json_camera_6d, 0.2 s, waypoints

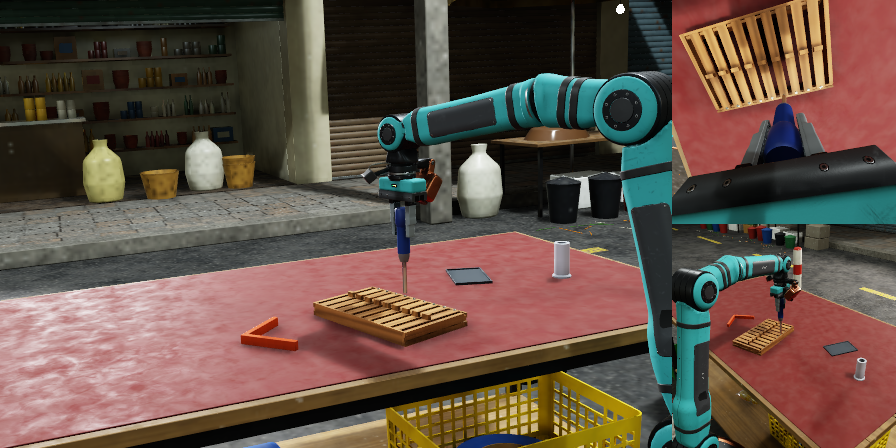R 154 15 1740, 4 98 18, -62 -12 78, 35. Base. Camera 532, -5 -98 -19
{"arm": {"position": [0.154, 0.015, 1.740], "rotation": [-0.786, 0.142, -0.602, -0.617, -0.117, 0.778], "gripper": 0.035}, "base": [0.000, 0.000, 0.000]}

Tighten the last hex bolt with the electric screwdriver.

{"arm": {"position": [0.154, 0.015, 1.739], "rotation": [-0.786, 0.142, -0.602, -0.617, -0.117, 0.778], "gripper": 0.025}, "base": [0.000, 0.000, 0.000]}
